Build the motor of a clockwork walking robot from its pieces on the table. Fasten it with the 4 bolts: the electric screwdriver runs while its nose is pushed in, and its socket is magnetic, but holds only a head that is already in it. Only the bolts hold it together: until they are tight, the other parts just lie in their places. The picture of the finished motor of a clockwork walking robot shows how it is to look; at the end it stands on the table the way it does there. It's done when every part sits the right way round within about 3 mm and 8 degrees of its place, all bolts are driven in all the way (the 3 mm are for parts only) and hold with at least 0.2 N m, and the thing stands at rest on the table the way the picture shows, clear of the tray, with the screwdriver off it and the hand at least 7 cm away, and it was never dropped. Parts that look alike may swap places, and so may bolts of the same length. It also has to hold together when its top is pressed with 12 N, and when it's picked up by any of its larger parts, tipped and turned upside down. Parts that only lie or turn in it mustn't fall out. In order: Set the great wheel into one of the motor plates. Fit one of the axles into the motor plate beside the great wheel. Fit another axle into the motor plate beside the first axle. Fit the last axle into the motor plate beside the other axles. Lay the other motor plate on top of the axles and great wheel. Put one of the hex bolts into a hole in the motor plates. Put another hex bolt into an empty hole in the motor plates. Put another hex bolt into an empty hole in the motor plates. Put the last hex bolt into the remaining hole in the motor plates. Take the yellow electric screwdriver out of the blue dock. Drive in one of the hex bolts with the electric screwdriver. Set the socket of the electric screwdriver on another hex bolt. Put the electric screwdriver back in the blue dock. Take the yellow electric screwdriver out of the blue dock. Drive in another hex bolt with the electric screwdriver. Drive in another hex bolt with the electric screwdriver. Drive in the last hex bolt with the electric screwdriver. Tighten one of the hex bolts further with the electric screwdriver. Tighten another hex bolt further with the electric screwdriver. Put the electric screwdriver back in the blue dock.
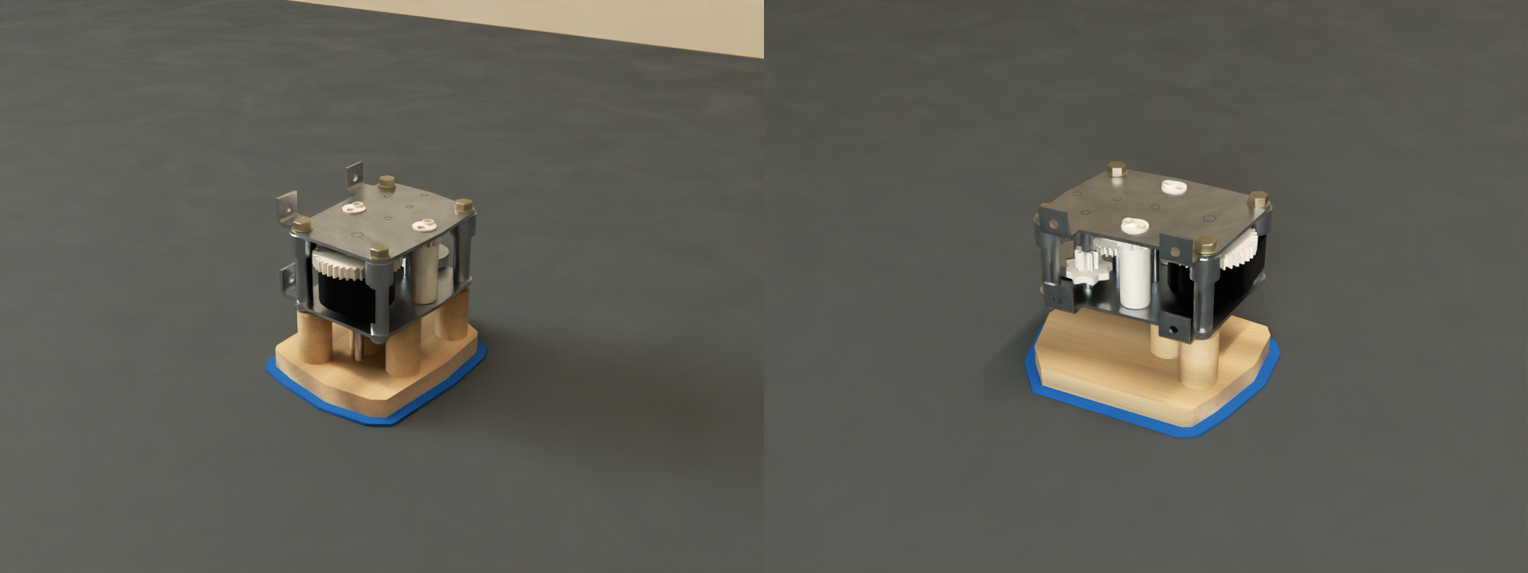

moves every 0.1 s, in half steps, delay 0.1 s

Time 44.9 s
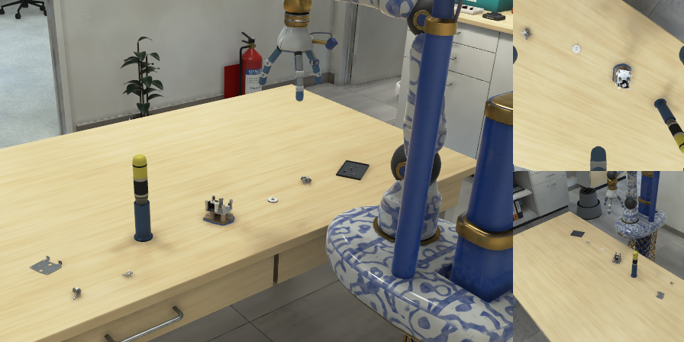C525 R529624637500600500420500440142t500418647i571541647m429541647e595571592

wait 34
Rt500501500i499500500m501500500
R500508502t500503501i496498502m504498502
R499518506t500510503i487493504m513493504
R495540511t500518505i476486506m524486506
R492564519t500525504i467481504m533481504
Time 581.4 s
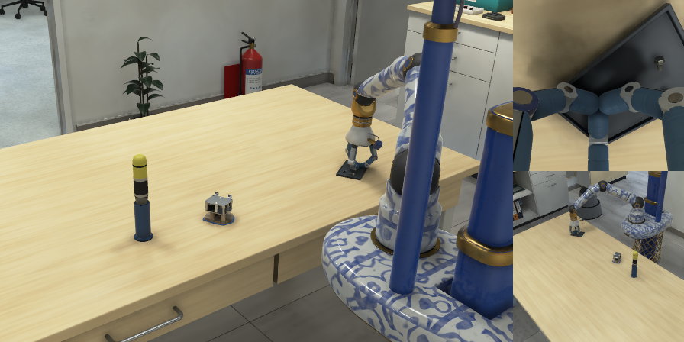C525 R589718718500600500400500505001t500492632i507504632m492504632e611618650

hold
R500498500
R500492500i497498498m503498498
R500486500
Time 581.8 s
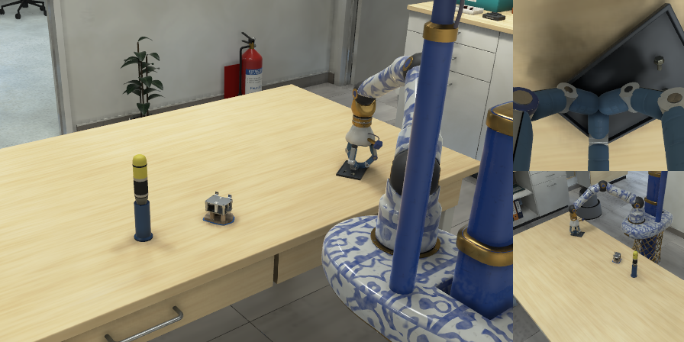C525 R589718718500600500400500505001t500492632i507504632m492504632e611618650

R500484500
R500486500
R500490500
hold
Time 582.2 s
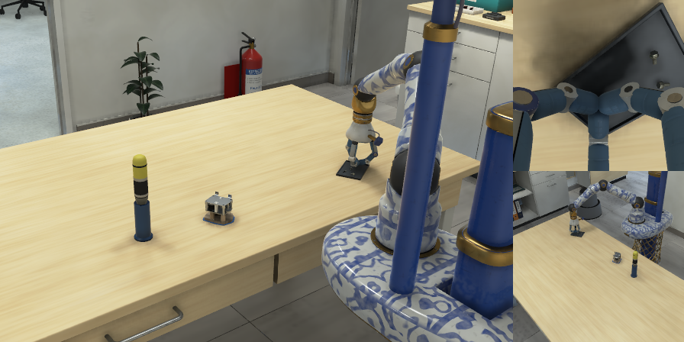C525 R589715718500600500400500505001t500492632i507504632m492504632e611616649

hold
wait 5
Rm503497498
hold
hold
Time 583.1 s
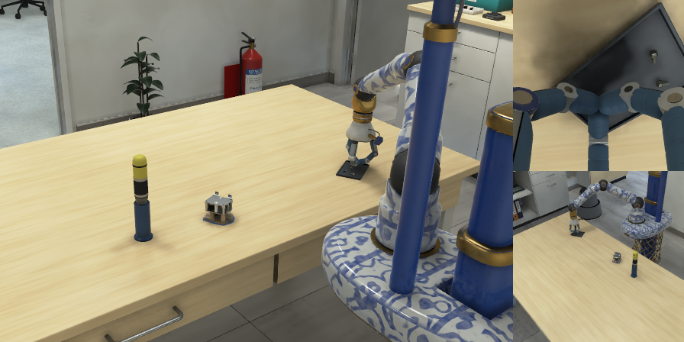C525 R589715718500600500400500505001t500492632i507504632m492504632e611616649

hold
R498498498
R495494495
R483492484500498500500
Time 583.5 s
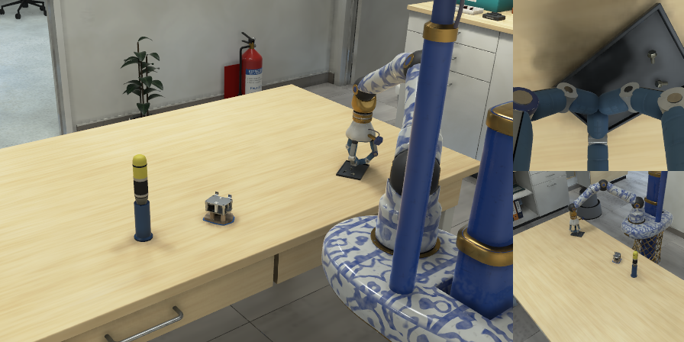C525 R589714718500600500400500505001t500492632i507504632m492504632e611616649

R466494470498496500500i498498499
R448498458498496500500
R435500449500496500500m504498498
R429502441500496500500e475470484
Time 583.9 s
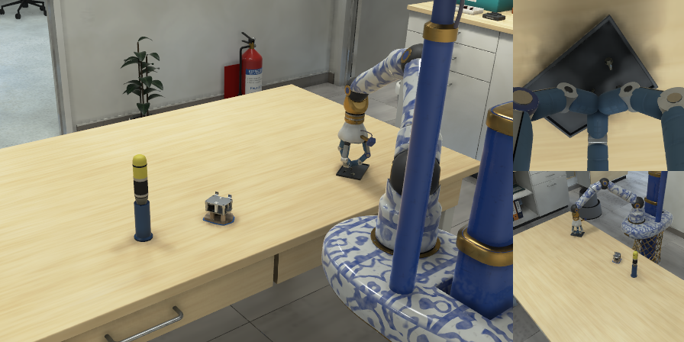C525 R580714711500600499400500502001t500492632i507504632m492504632e608611647

R427500439500496500500
R429500443498494500500
R432500446
R444508455500496500500
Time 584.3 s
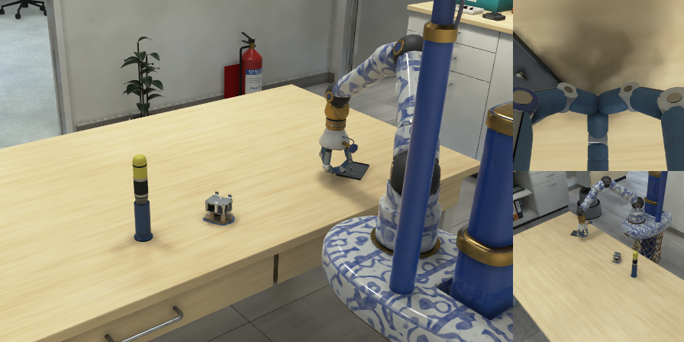C525 R565714698501600500400501499001t500492632i507504632m492504632e602605644

R466520470
R485524486
R495518497498500502500
R498510500
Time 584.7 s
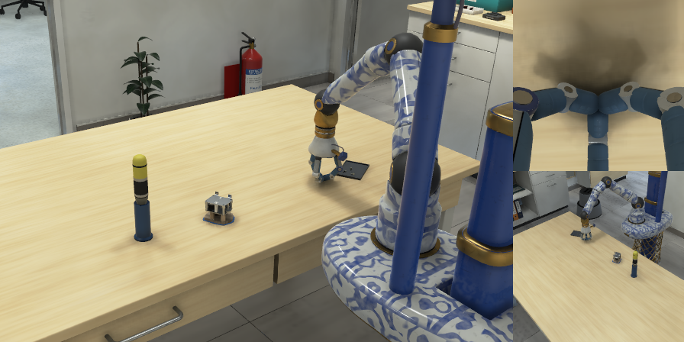C525 R558718693501600500400501497001t500492632i507503632m492504632e597604643

hold
hold
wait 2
Rm503498497
hold
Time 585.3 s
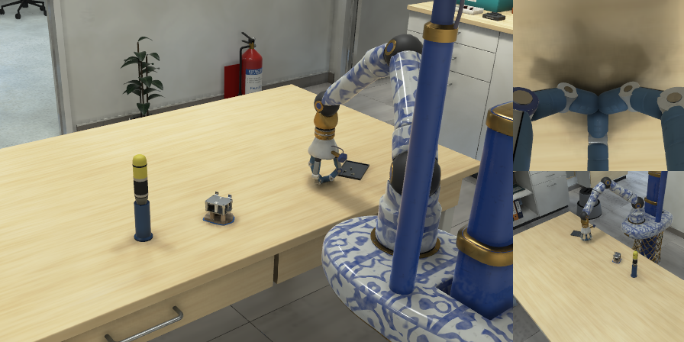C525 R558719693501600499400501497000t500492632i507503632m492504632e597605644

Rt500502498i499499499m502499498
Rt500501500i499500500m501500500
Rt500499500i501500500m499500500
Rt500498500i502501500m499501500
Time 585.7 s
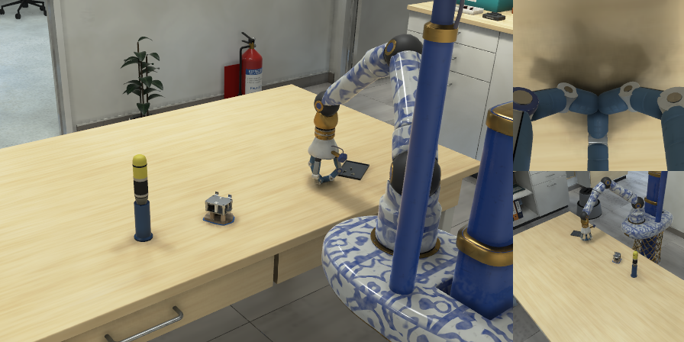C525 R558719693501600499400501497001t500492632i507503632m492504632e597605644

Rt500497500i503501500m498501500
Rt500497500i503502500m497502500
Rt500496500i503502500m497502500
hold
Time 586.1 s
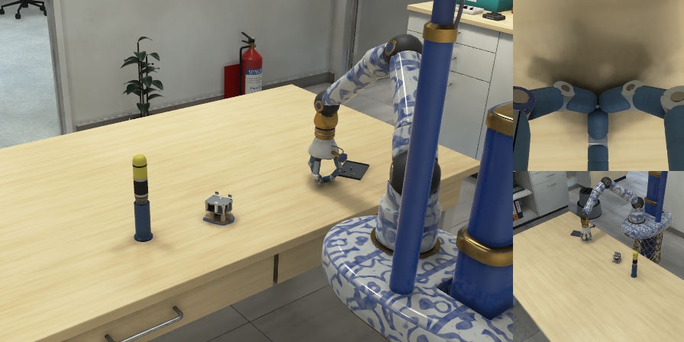C525 R558719693501600499400501497006t500489632i510505632m490505632e597605644

Ri502502501
Ri501501501
R500498500
R500492500
R500488500
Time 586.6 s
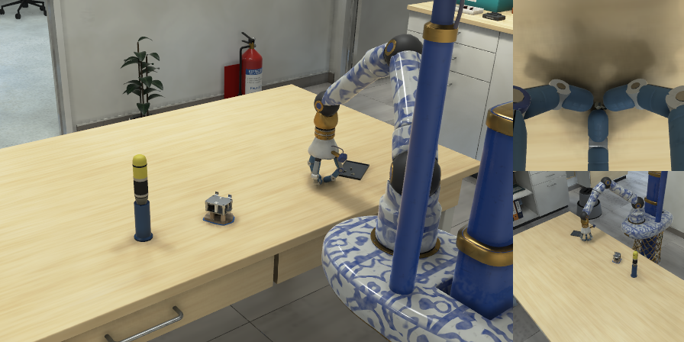C525 R558719693501600499400501497011t500486632i512507633m488506632e597605644

R500486498
R500488498
hold
hold
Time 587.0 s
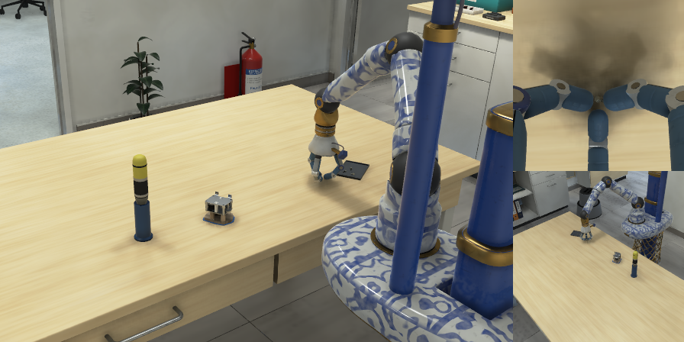C525 R558716693501600499400501497011t500486632i512507633m488506632e597603643

hold
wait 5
R500500500502496502500
R502498500503490505500
R504496499504478509500
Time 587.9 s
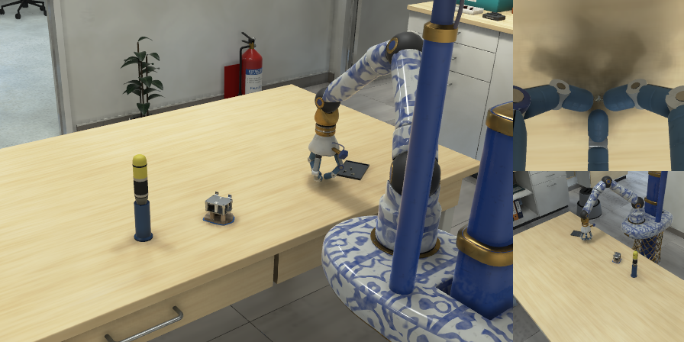C525 R558716693499600500400499495011t500486632i512507633m488506632e597603643

R506494499507464516500
R507492497511452523500e572502489
R509490496517444526500
R509490498519444525500
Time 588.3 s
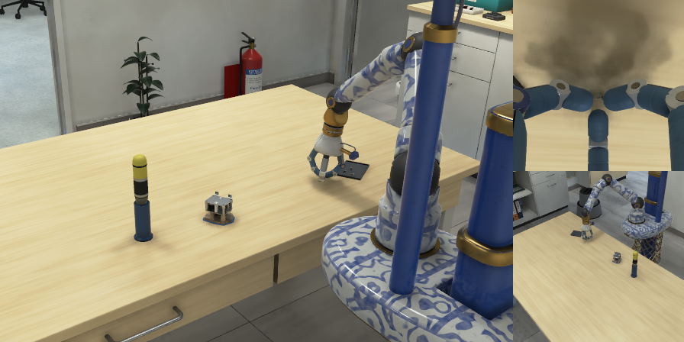C525 R559715692486599505407488466011t500486632i512507633m488507632e607603641

R506492499518450520500
R504494499515462516500
R504496499512474511500
R502498498507486508500
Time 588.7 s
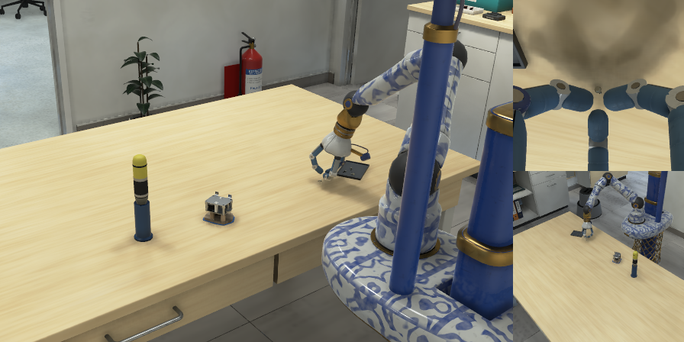C525 R560713692471595510425483436011t500486632i512507633m488507632e622605638

hold
hold
hold
hold
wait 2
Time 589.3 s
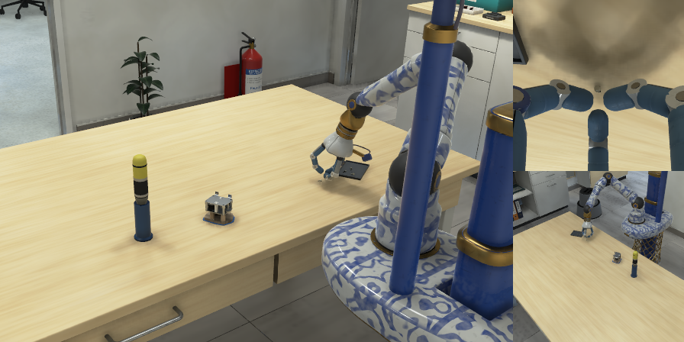C525 R560713692468594510428483433011t500486632i512507633m488507632e625606638

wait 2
R496506501
R491516504
R489522504
R491522502
R495518503
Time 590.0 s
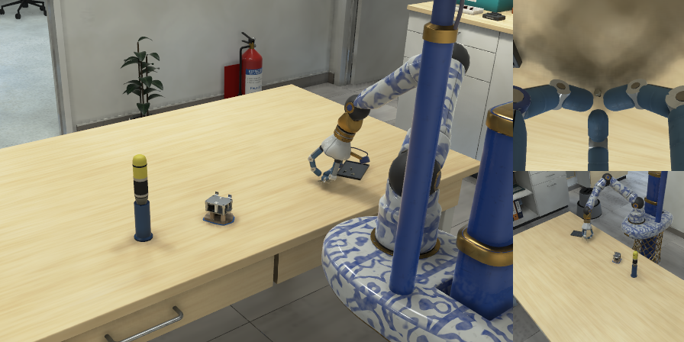C525 R558716693468594510428483433011t500486632i512507633m488507632e624608640

R498512502
hold
hold
Rt500502501i499499501m502499501
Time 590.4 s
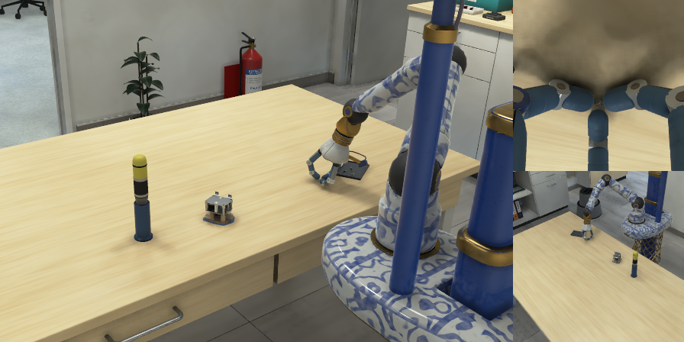C525 R558718693468594510428483433011t500486632i511507632m488507632e623609641

Rt500504500i496498500m504498500
R500504500
Rt500504500i496498500m505497499
Rt500504501i497498501m505498500
Ri497498501m500501500
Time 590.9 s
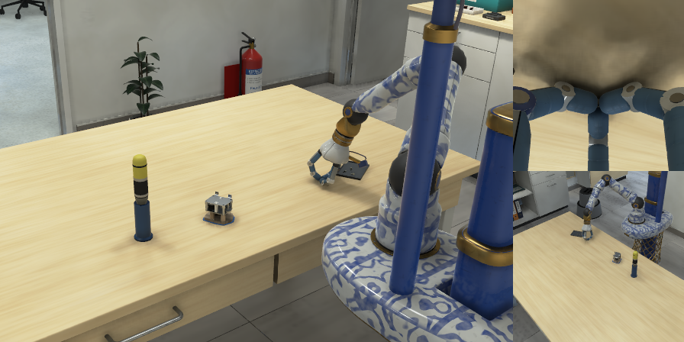C525 R558718693468594510428483433002t500491632i508505632m492504632e623610641

Rt500500499i498498498m502499498
Rt500500498
Rm503498498
Rm502499499
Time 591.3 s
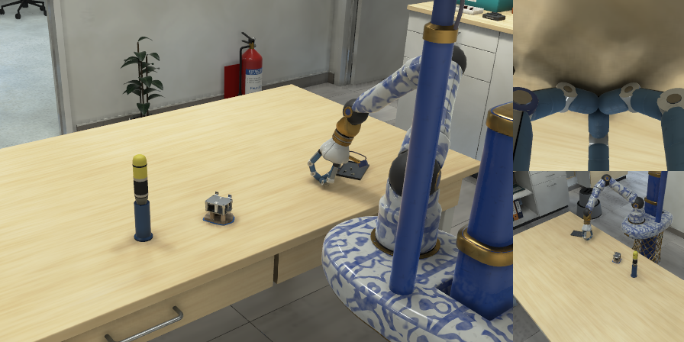C525 R558718693468594510428483433001t500491632i507504632m493504632e623610641

hold
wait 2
R500498498
R500492498
R500488500
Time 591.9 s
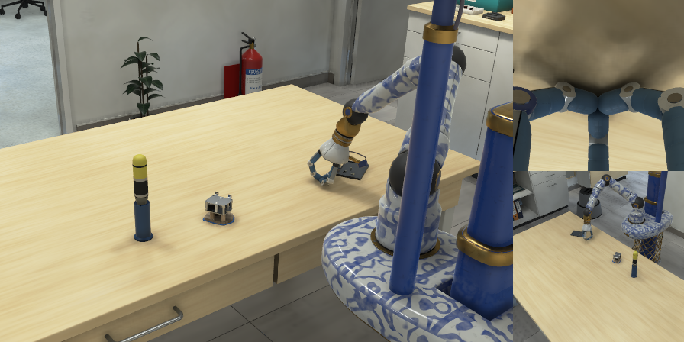C525 R558718693468594510428483433001t500491632i507504632m493504632e623609641

R502486500
R500488502
Rt500502499m501499500
R500498500
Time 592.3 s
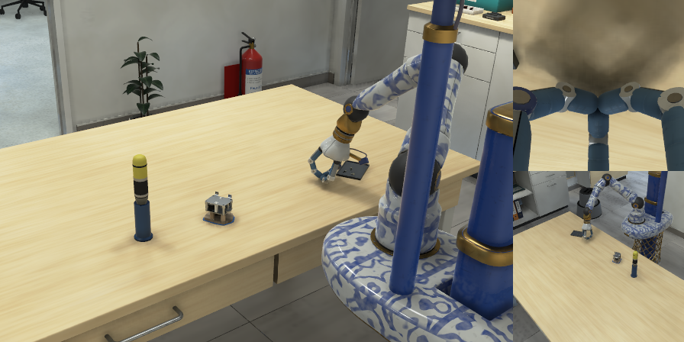C525 R558716693468594510428483433001t500491632i507504632m493504632e623608640

hold
R500498500
Ri498499499m502498499
hold
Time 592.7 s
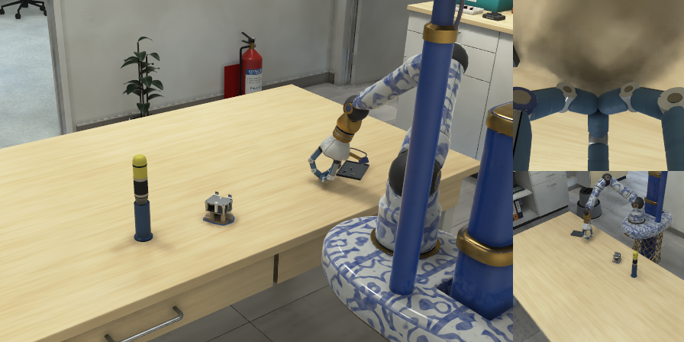C525 R558715693468594510428483433001t500491632i507504632m493504633e623608640

hold
hold
R500496500t500502499i496498498m505498497
R500488500t500505497i492496495m508496494
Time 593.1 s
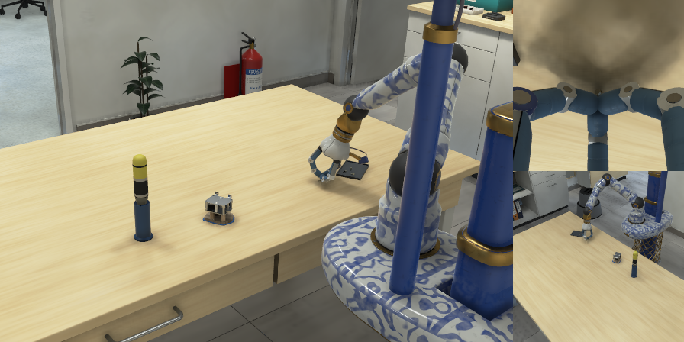C525 R558715693468594510428483433000t500491632i507504632m493503633e623608640

R500500500t500508495i489494491m512494490
Rt500508495
Rt500508495
Rt500508495
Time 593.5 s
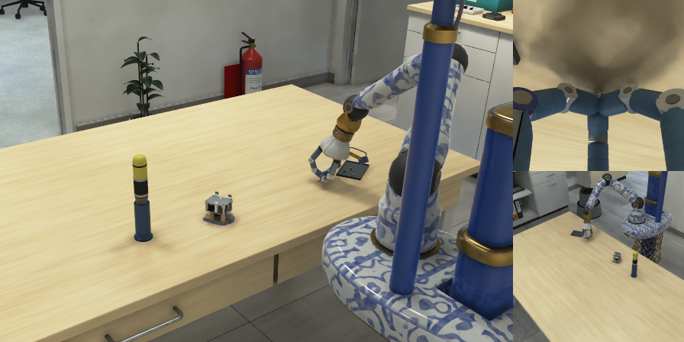C525 R558715693468594510428483433000t500492631i506504631m494503632e623608640

Ri489493491
hold
hold
Rm512494490
hold
hold
Ri489492491
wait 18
R500498500500500498500t500513491i484489485m517490484
R500496500499500496500t500514489i482488482m519489481
R498490500496500489500t500512491i484490485m517491484
R498484500494500482500t500506496i491494493m510495492
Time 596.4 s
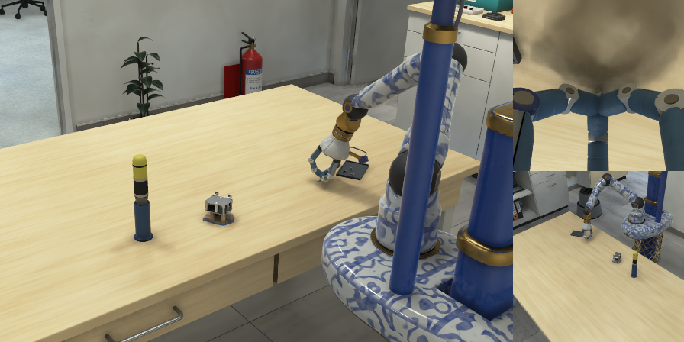C525 R558715693469595510428484433000t500493631i505503631m494503632e622607640

R498478500493500478500t500495501i503502500m497502500
R498474502492500472500t500491501i508504501m492505501
R496474501492500472500t500494501i506503501m494504500
R496476501491500474500t500491501i509505501m491506501
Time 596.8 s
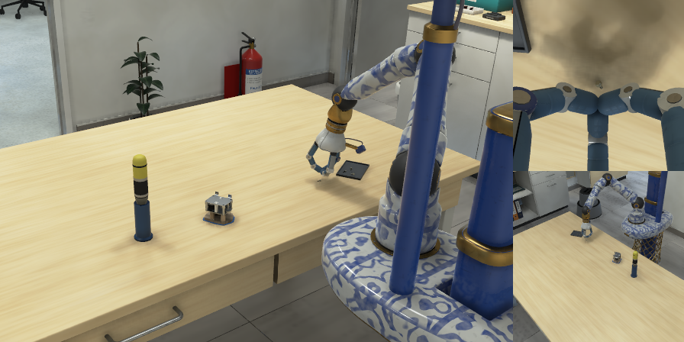C525 R558711693485599505426492433003t500489632i508505631m492504632e613604640

R498482500494500480500t500491501i509506501m491506501
R500488500497500487500t500492500
R500494500497500493500i505503500
Rm498501500
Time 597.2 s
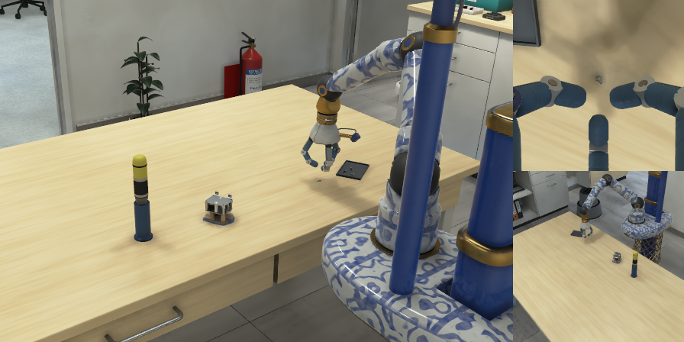C525 R558707693499600501425500434026t500479633i518511633m482511633e605602641

hold
hold
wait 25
R500500500500504500500
R502500500500510502500
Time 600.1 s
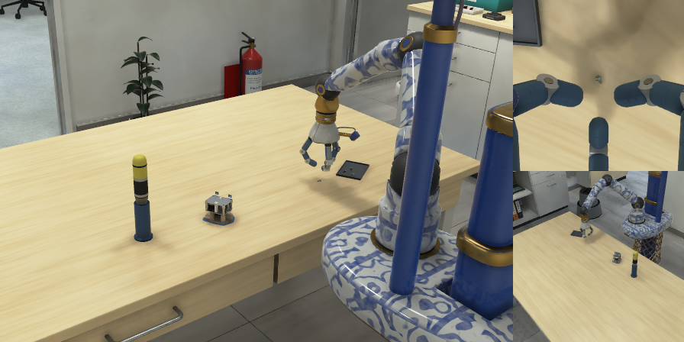C525 R558706693500600500425500433030t500477632i520512632m480512633e605603641

R502502500499522504500
R502504500498538508500
R502506500498550510500t500501500i499499500m501499499
R504506501497560512500t500505498i495497497m506496496
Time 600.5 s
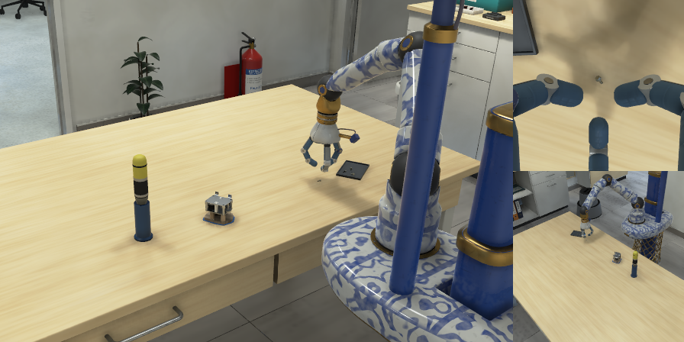C525 R558707693497600500415497447030t500477632i520512632m480512633e605602641

R504508501495564513500t500510495i488493493m513493492
R504508499491566512500t500514492i482490487m518490487
R504508499489566512500t500511494i487492491m513493491
R502508500489564514500t500509496i490494494m510494494
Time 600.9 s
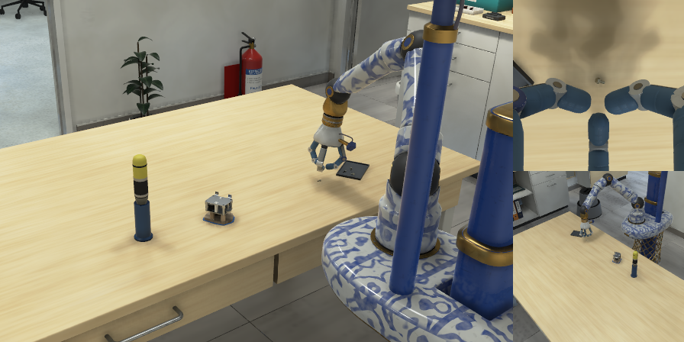C525 R558709693488599499401488491007t500487628i510506626m491505626e606601640

R502508500489564514500t500505500i493497498m506497499e515502499
R504508501487564513500t500493506i507505508m492505508
R504508499485564513500t500494506i505504506m495504507
R504508499483564513500t500495505
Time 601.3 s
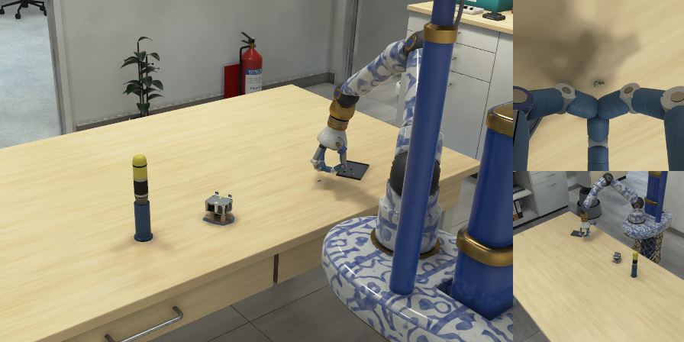C525 R558710693478598499410480540001t500491628i507503627m493504627e608601639

R504508501483558513500i502501502
R504508501483552511500m499500501
R502506500486540507500
R500502500490528506500
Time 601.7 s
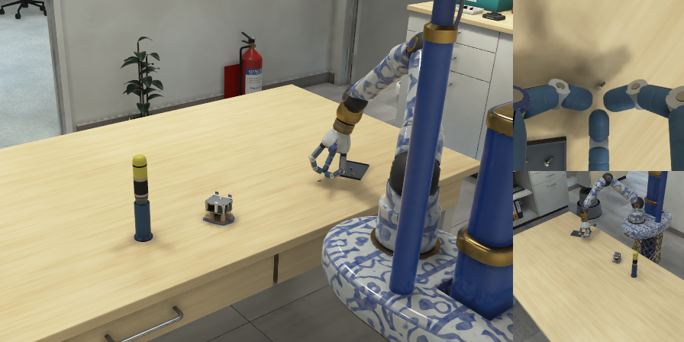C525 R559712693469595498438481577012t500485633i512507632m488507632e610602639

R502502500495516503500
hold
hold
hold
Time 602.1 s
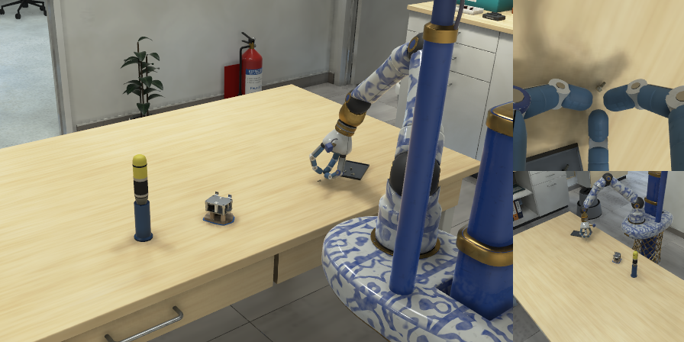C525 R559713693467594498450484585012t500485633i512507632m488507633e610602640

hold
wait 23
R496506499500498500500
R490514500
R488520499500498502500
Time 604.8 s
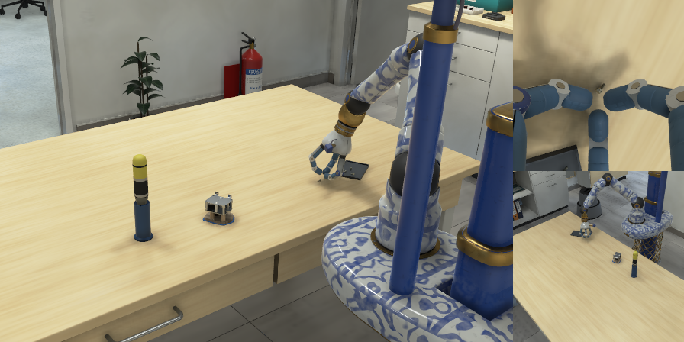C525 R559714693467594498449484585012t500485633i512507632m488507633e610602640

R490522500500496502500
R496518501500498500500
R498512500
hold
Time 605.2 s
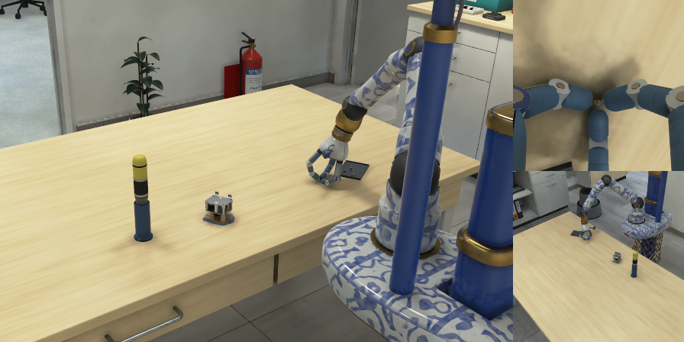C525 R557718693466594497448484584012t500486633i512507632m488507633e609605642

hold
Rt500502500i498499500m502499500
Rt500505500i496498500m504497500
R500504500
Rt500504500i496498500m504497500
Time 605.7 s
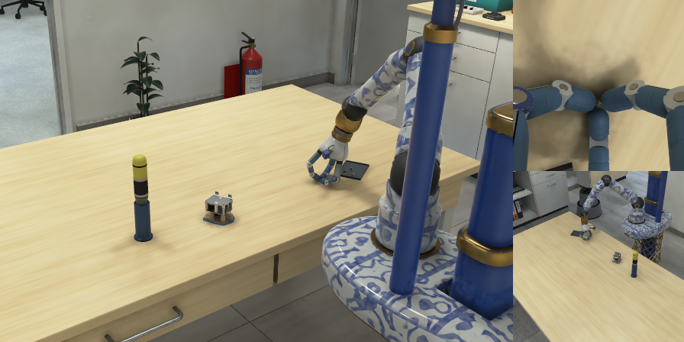C525 R557718693466594497448484584006t500489632i510506632m491506632e609605642

Rt500504500i496498500m504498500
Rt500504500i498499500m504498500
Rt500501499i498499498m502499498
R498504500m502498497
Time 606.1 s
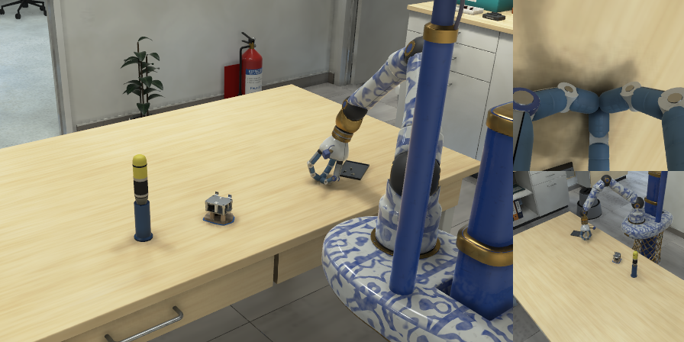C525 R557718693466594498448484584001t500492633i508505633m493505633e609605642

Ri498498498
Ri498499499
Rm502499499
hold
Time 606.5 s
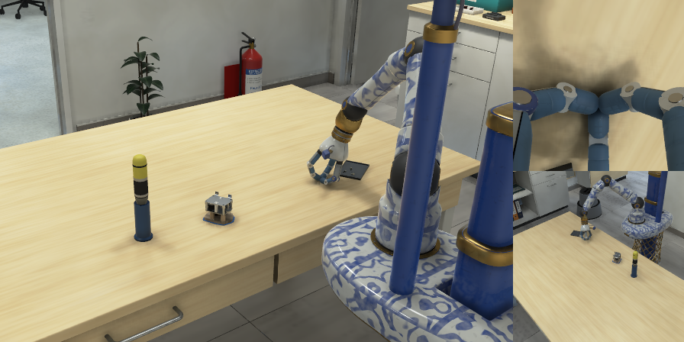C525 R557718694466594497448484584001t500491632i507504632m493504632e609606643

hold
R500498498
R500494500i499499500
R498488500
